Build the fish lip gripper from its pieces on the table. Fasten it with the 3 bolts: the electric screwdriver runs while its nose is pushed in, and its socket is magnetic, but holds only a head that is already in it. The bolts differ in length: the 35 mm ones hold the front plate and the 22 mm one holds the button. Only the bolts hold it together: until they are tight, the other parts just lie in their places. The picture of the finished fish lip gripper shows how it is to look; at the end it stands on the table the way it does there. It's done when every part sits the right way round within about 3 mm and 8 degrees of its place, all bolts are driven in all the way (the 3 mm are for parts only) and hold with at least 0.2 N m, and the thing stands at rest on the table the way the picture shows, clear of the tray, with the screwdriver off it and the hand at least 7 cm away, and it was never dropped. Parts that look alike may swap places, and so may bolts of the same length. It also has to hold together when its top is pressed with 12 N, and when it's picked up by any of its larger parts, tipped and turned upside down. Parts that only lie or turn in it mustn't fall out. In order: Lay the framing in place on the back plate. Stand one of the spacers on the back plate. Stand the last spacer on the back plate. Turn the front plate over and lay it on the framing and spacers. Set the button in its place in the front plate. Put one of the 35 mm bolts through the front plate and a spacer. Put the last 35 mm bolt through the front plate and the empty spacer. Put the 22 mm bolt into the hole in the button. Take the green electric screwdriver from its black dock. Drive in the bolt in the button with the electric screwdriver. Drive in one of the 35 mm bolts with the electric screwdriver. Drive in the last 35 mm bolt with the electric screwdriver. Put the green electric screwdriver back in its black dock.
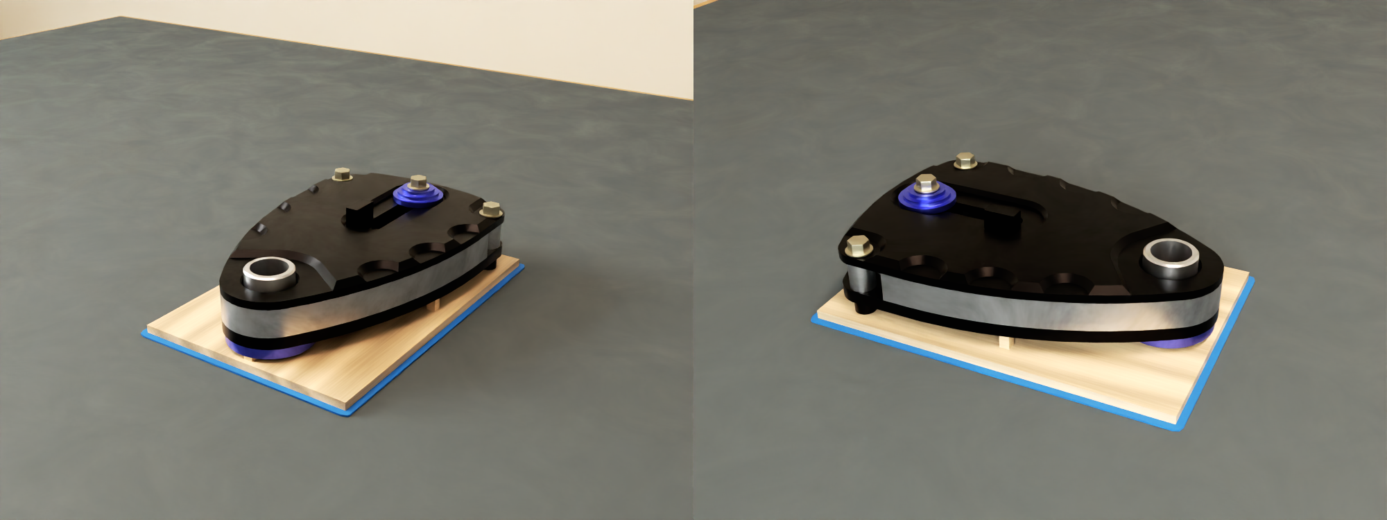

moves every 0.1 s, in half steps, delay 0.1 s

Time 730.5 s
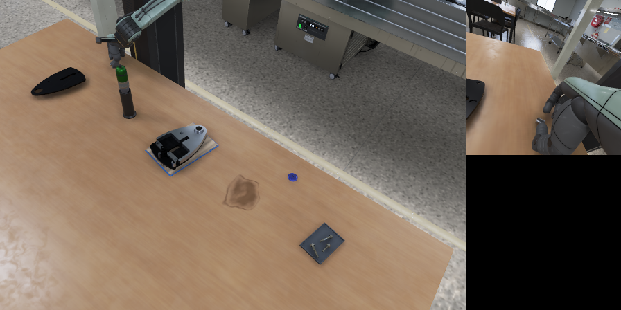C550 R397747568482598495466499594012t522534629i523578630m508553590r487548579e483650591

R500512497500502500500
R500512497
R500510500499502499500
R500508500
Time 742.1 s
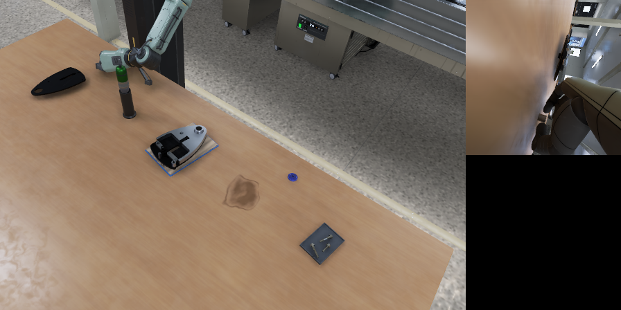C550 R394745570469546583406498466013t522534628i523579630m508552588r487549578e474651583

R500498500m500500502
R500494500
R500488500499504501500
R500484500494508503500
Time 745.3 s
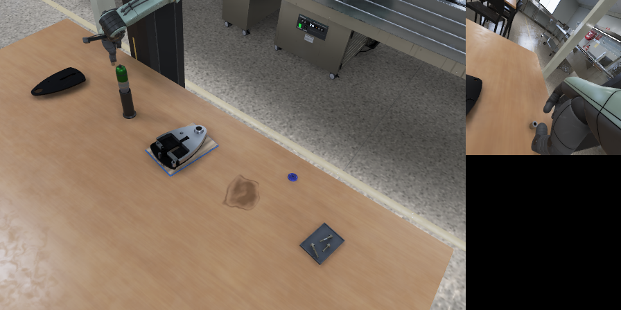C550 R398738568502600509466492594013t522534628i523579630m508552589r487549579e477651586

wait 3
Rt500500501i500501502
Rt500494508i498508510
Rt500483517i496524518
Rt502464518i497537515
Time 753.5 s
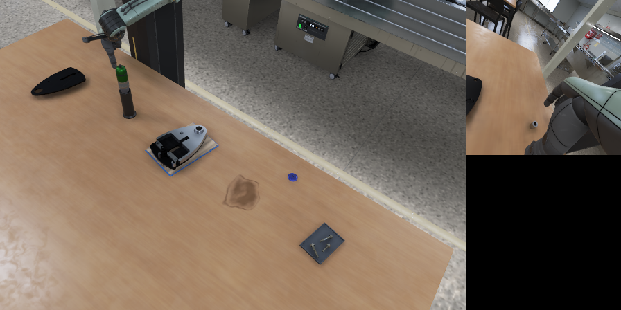C550 R398738568502600509466492594056t520505649i520607650m508552589r487549579e477651586

Rt500510500i500490500
Rt500511500i500490500
Rt500510500i500490500
Rt500510500i500490500
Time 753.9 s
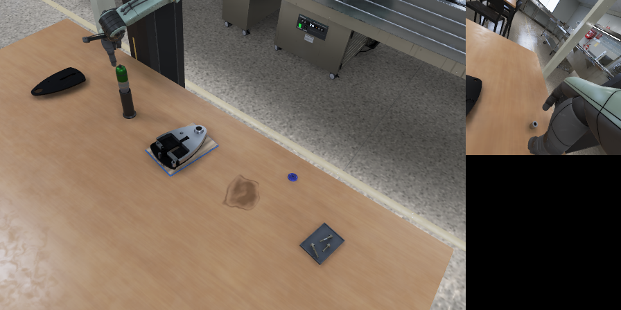C550 R398738568502600509466492594036t520518649i520594650m508552589r487549579e477651586

Rt500509500i500489500
Rt500509500i501489500
Rt499510500i500494500
Rt500503500i501495500
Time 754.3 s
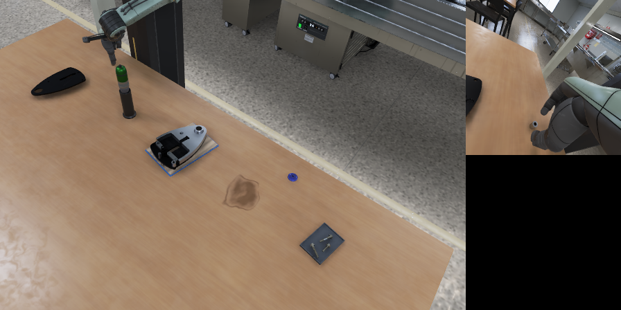C550 R398738568502600509466492594018t519529649i520581650m508552589r487549579e477651586

Rt500504500i500497500
Rt500503499i500495499
Rt501510498i501490498m500500497r500500498
Rt500502500i500501500m499500500r500500501
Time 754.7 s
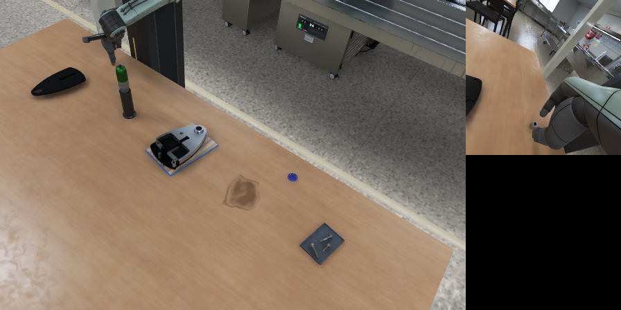C550 R398738568502600509466492594012t520534648i521577650m508552589r487549579e477651586

Rr500500501
R499500501i499505501m500500502
hold
Rt500499500
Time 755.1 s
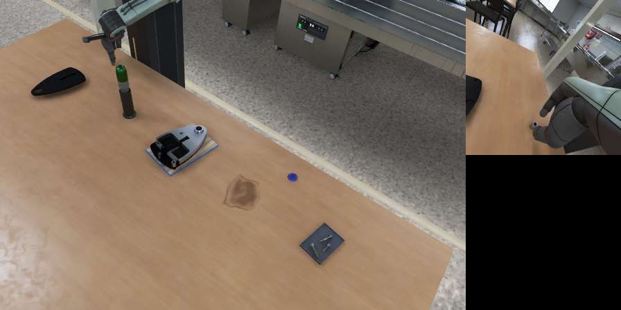C550 R398738569502600509466493594012t519534649i520578650m508552590r487549580e477651586

hold
hold
hold
R499500501
hold
R500500500
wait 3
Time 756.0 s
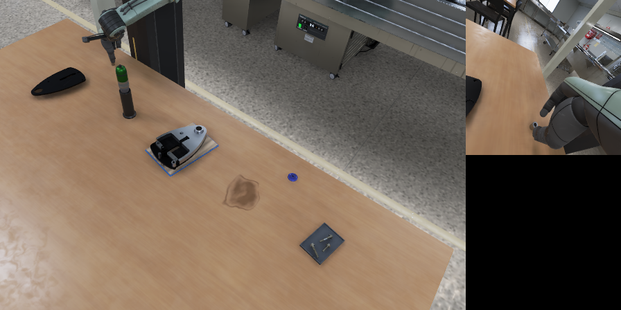C550 R398738569502600509466492594012t519534649i520578650m508552590r487549580e477651586

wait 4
R500504500
R500508500
R499512499
R499518499499502501500
R500520500
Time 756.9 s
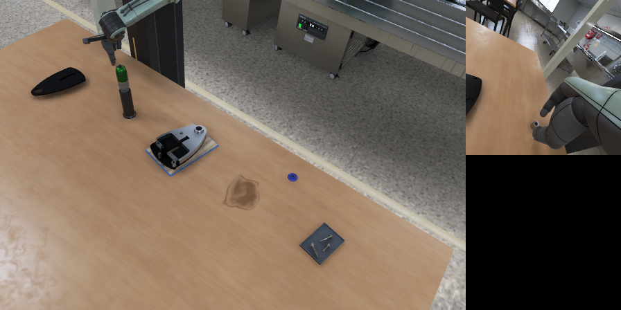C550 R397740569502600509466493594012t519534649i520578650m508552590r487549580e476651585

R500518500
R500514500
R500510500
hold
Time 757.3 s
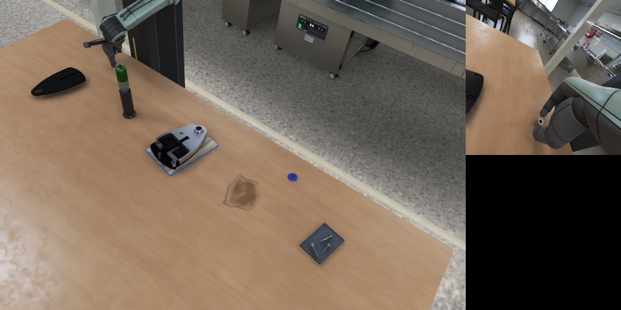C550 R397744569501600508467493594012t519534649i520578650m508552590r487549580e474651584

hold
Rt500501500i500499500
Rt500504500i501495500
Rt500505500i501495500
Rt500505500i501494500
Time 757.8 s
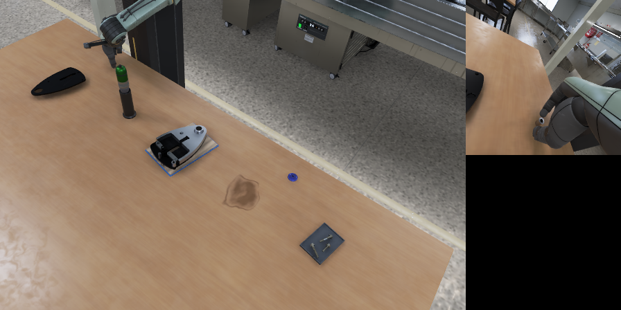C550 R397744569501600508467493594008t520537649i521575650m508552590r487549580e474651584

Rt500504500i500495500
Rt500504500i500495500
Rt500499500i500498500
Rt500503499i501495498m500500499r500500499
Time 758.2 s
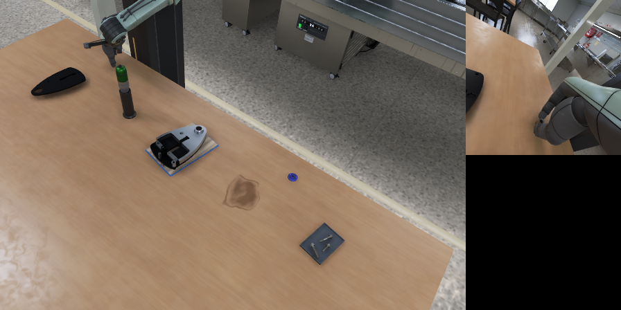C550 R397744569501600508467493594002t520541649i521571651m508552590r487549580e474651584

Rt500505498i501494498m500499496r500500496
Rt501507498
Rm500500496r500500496
Rm500500496r500500497
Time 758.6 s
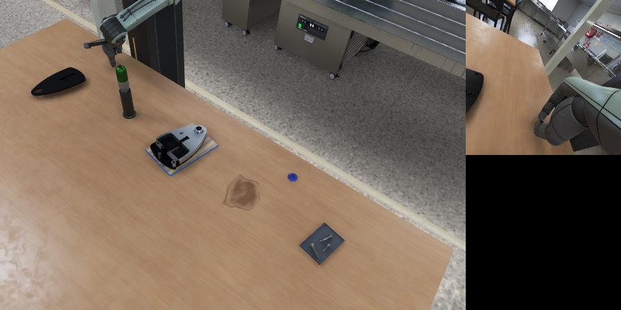C550 R397744569502600508467493594001t520541648i522570650m508552586r487549576e474651584

Rt500505499m500500496r500500497
Rm500500497r500501497
Rm500501498
Rm500501498
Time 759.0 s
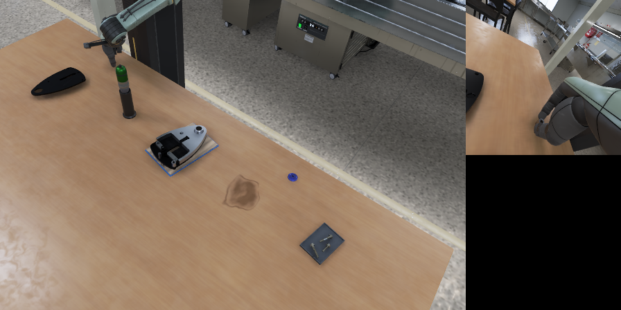C550 R397744569502600508467493594001t519541648i521570650m508552582r487549572e474651584

Rt501505499
hold
hold
hold
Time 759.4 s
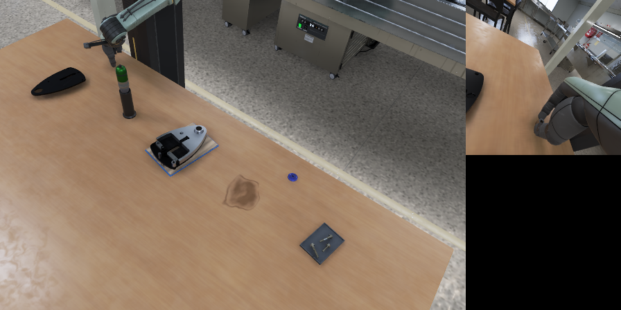C550 R397744569502600508467493594001t519541649i521570650m508553580r487550571e474651584

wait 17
R500496500
R500492500
R500482500
R501472501
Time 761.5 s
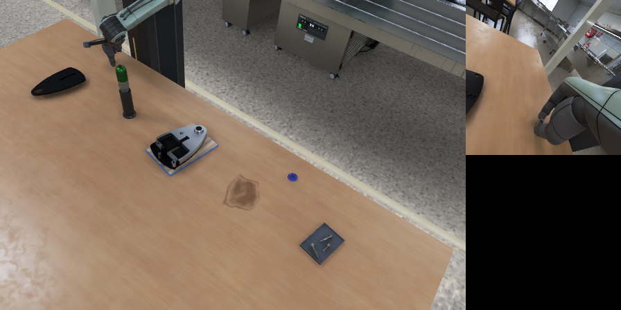C550 R397742569502600508467493594001t519541649i521570650m508553580r487550571e475651585

R500458500
R501444501
R500442500
R501448501
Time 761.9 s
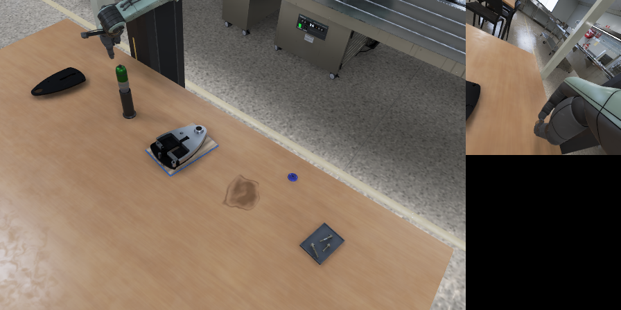C550 R398731569501600508467493594001t520541649i521570650m508553580r487550571e479650587

R500460500
R500472500
R500486500
hold
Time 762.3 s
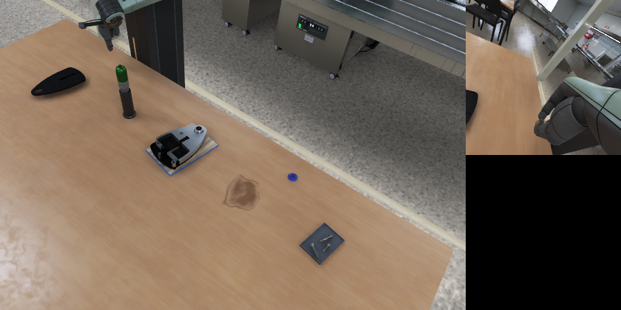C550 R398724569502600508467493594001t520541649i521570650m508553580r487550571e480650588

hold
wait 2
R500498500 B503500500
B511500500
R500500500 B521500500
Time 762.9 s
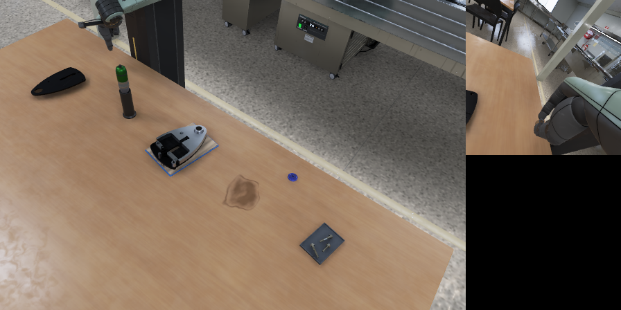C550 R398724568502600508467493594001t520541649i521570650m508553580r487550571e482650587

B530500500
B539500500
R503498497501500501500 B546500500
B551500500
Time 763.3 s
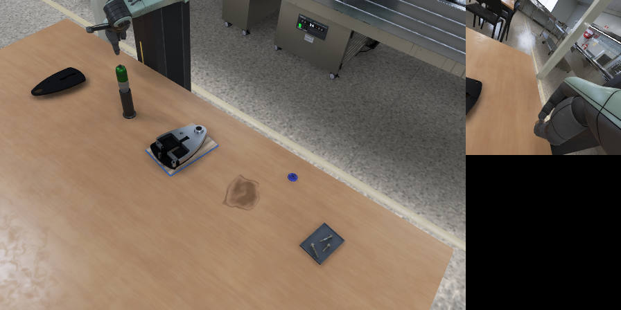C550 R410724559502600508467493594001t520541649i521570650m508553580r487550571e494650577

R501500499 B555500500
B558500500
B559500500
B558500501
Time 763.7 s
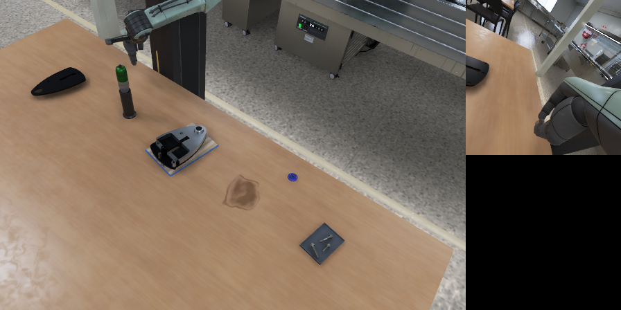C550 R429724544501600508467493594001t520541649i521570650m508553580r487550571e514650562

B556500501
B551500500
B545500500
B538500500
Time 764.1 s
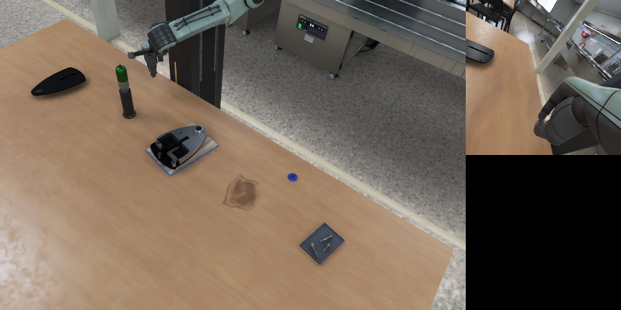C550 R449724529501600509467492594001t520541649i521570650m508553580r487550571e532650548

B529500500
Rt502505499 B520500500
B510500500
hold
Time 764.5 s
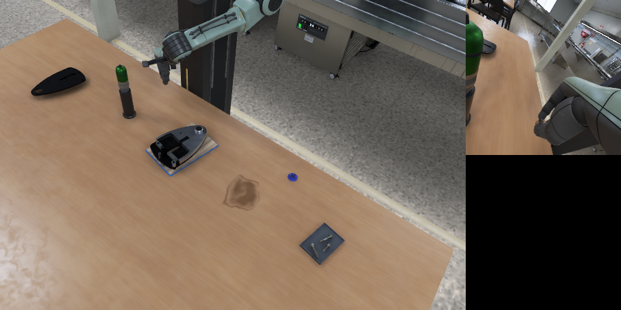C550 R458724522501600509467492594001t520541649i521570650m508553580r487550571e540650542

Rt500506499
hold
hold
hold
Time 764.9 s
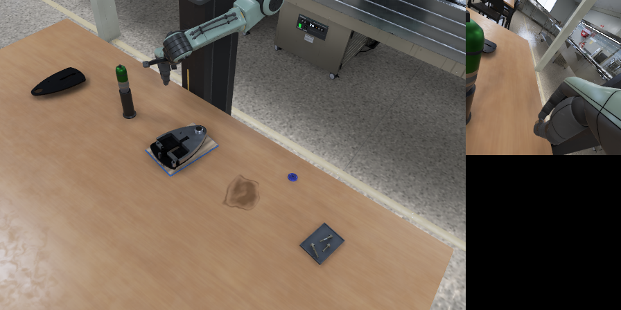C550 R457724523501600508467493594001t520541649i521570650m508553580r487550571e540650542

hold
hold
hold
hold
